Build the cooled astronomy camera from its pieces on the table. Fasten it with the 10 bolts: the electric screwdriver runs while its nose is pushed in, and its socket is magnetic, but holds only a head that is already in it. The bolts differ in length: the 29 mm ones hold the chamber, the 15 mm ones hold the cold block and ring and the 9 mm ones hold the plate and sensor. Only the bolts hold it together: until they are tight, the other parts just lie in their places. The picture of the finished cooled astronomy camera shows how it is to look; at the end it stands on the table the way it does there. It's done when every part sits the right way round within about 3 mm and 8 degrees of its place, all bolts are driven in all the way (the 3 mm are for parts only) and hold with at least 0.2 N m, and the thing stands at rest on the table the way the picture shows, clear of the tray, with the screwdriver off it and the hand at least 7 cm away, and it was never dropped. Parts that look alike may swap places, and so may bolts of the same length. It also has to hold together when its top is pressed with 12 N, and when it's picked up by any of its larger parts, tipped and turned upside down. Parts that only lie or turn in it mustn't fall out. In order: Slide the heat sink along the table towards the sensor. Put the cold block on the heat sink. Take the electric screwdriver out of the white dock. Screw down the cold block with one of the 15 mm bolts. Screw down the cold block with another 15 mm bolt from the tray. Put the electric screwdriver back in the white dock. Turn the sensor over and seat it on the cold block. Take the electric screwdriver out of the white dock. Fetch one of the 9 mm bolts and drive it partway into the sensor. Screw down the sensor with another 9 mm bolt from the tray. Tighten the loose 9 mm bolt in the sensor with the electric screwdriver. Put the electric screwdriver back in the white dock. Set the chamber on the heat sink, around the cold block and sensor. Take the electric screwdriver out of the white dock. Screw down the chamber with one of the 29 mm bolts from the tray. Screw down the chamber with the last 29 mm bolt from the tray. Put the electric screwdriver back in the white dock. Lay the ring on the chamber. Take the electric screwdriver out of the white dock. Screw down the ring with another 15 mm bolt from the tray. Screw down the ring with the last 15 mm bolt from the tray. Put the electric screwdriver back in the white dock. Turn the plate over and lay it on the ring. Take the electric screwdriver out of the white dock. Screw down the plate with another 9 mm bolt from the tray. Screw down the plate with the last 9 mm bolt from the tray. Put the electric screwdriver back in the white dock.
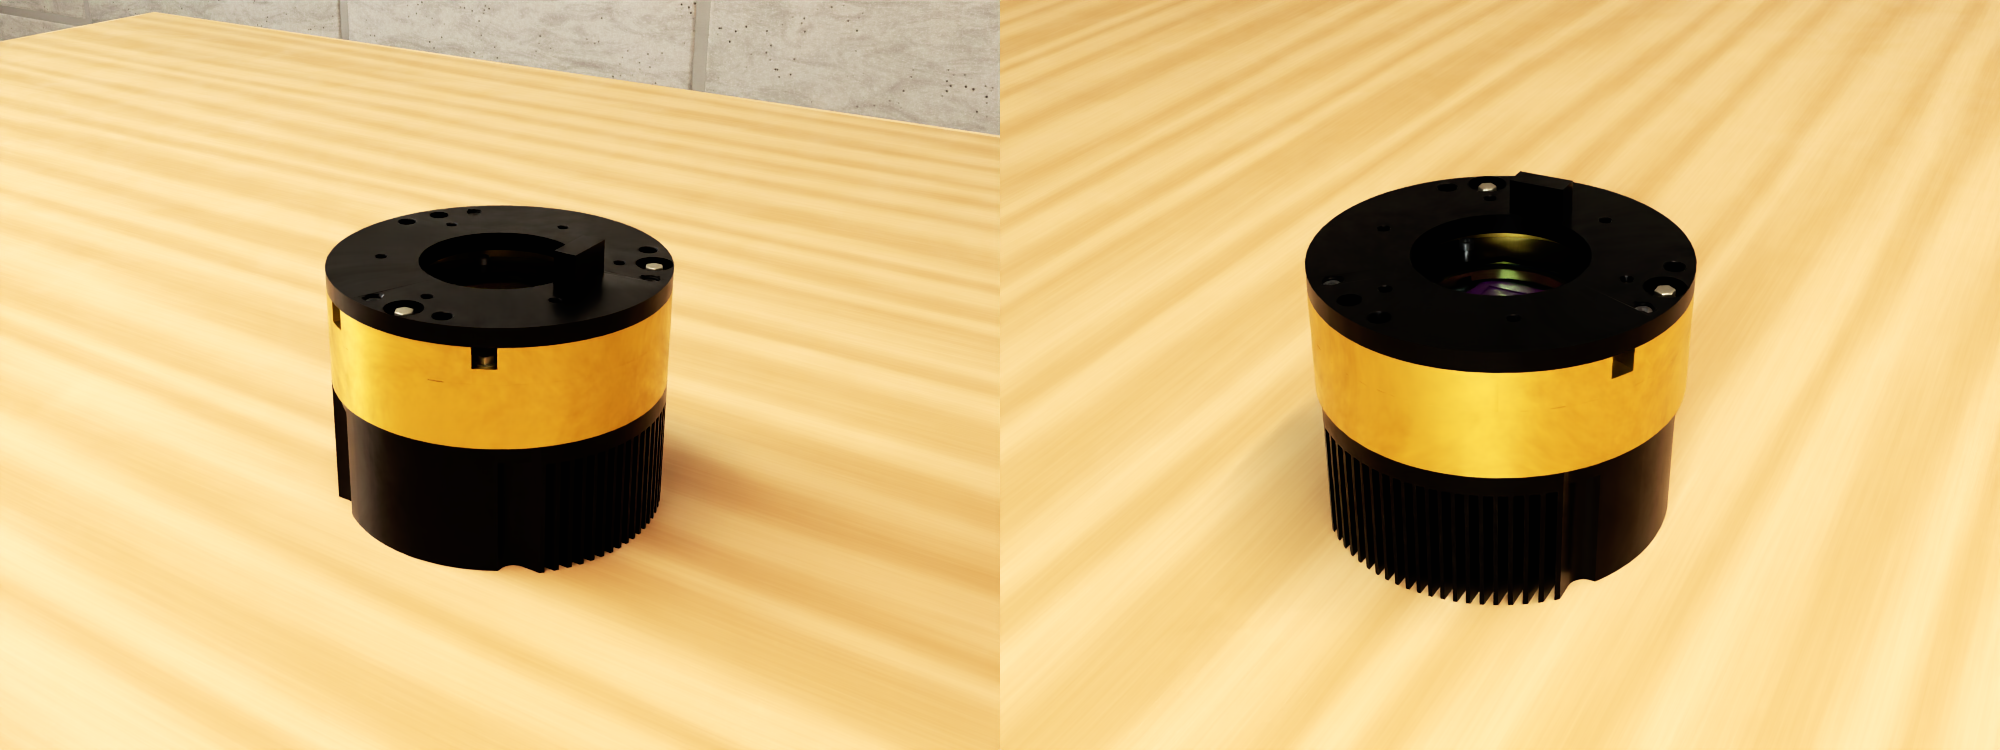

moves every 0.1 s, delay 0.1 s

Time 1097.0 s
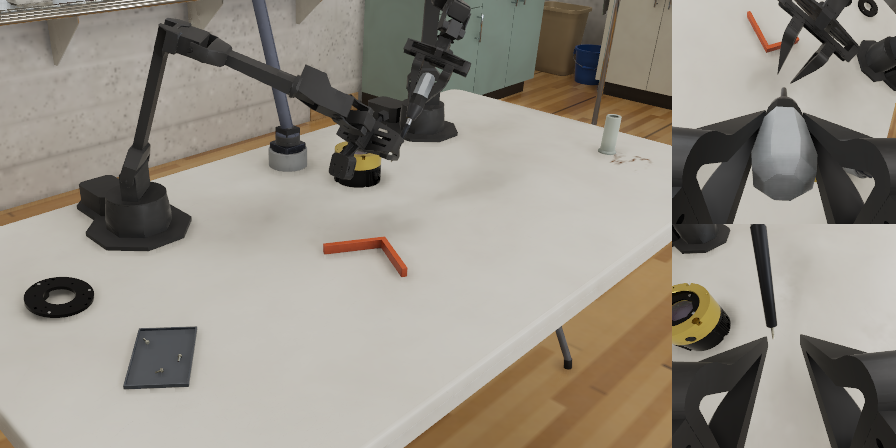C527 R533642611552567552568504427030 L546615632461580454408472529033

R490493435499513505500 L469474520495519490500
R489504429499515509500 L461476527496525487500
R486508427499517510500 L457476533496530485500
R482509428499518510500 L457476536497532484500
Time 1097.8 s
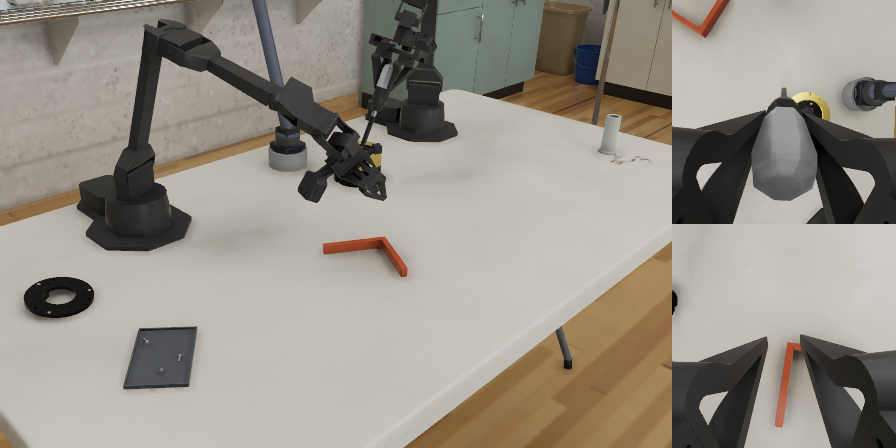C527 R524648570551579534539514409030 L525616649469593480434494575033

R466505432499519510500 L471470552497538482500
R464503433499519510500 L474469554497539481500
R461503436499520510500 L478473551497536483500
R458504438499520510500 L484478545498531485500
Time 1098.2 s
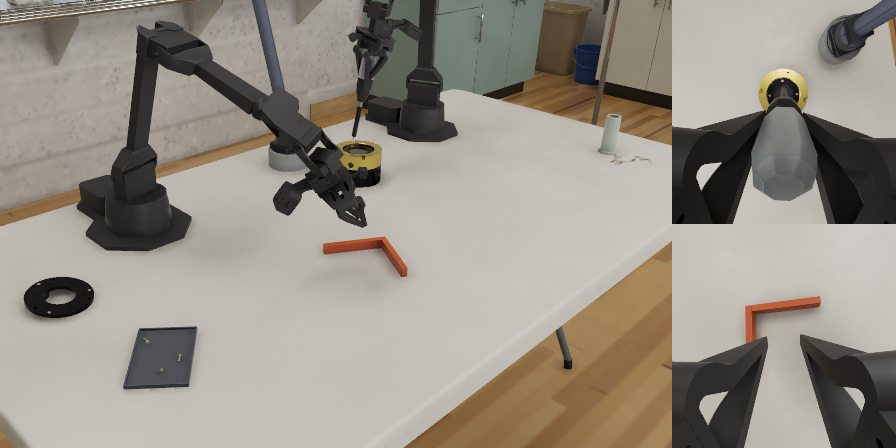C527 R514652549546586523517517403030 L515615664485599494471502596033

R455504440500520510500 L490484533497523490500
R454503441500520509500 L495489522496514495500
R451503443500521509500 L499491513495508499500
R448504446500521510500 L501492509
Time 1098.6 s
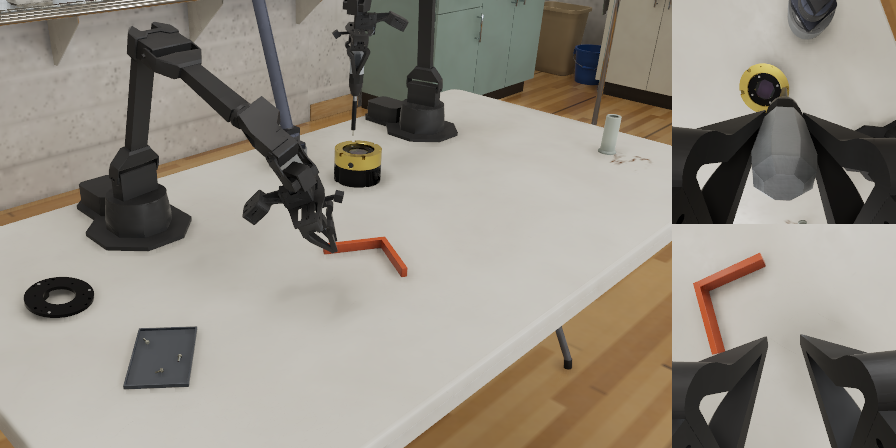C527 R500655530540591514494518402030 L511615673497600498496502600033

R444503449500521510500 L501490506
R442502451501521511500
R439501452501521510500
R436501453501522510500
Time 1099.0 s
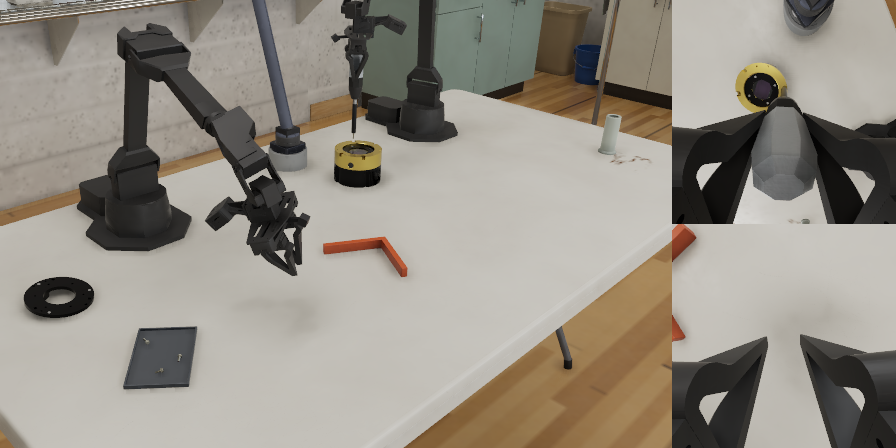C527 R484658514531595507469517406030 L511618674498600498498502600033

R435501456500522510500 L502483504
R435501460500523511500
R434502465501523511500
R432502469501523511500
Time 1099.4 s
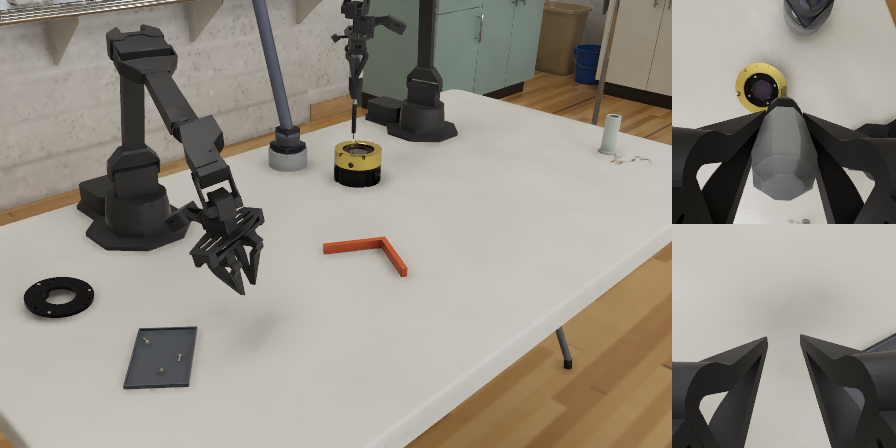C527 R464659501521598502446513417030 L511617674498600498498502600033

R430502472501522510500
R429500475501522510500
R432503479502521510500
R438506482501520509500
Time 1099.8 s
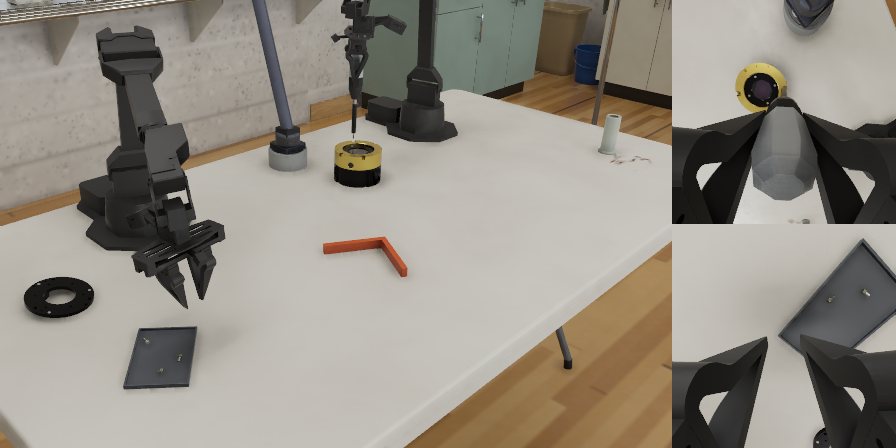C527 R443661492510600500427507433030 L511617674498600498498502600033

R451512487501516507500
R465516491500511505500
R479517495
R489514497
